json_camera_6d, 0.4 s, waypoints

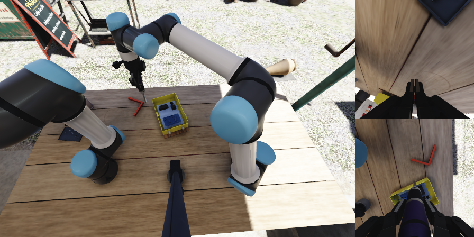R -204 -194 701, 1 50 87, 9 -86 49, 45. L -554 14 869, 52 42 75, -48 -58 66, 1. Camera 847, 0 -50 -87
{"right": {"position": [-0.204, -0.194, 0.701], "rotation": [-0.996, -0.078, 0.052, 0.094, -0.864, 0.495], "gripper": 0.045}, "left": {"position": [-0.554, 0.014, 0.869], "rotation": [-0.707, 0.700, 0.102, -0.480, -0.580, 0.659], "gripper": 0.001}}

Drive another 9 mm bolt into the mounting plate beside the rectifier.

{"right": {"position": [-0.224, -0.210, 0.713], "rotation": [-0.996, -0.081, 0.048, 0.094, -0.864, 0.494], "gripper": 0.035}, "left": {"position": [-0.467, -0.022, 0.875], "rotation": [-0.645, 0.635, 0.426, -0.169, -0.662, 0.731], "gripper": 0.000}}
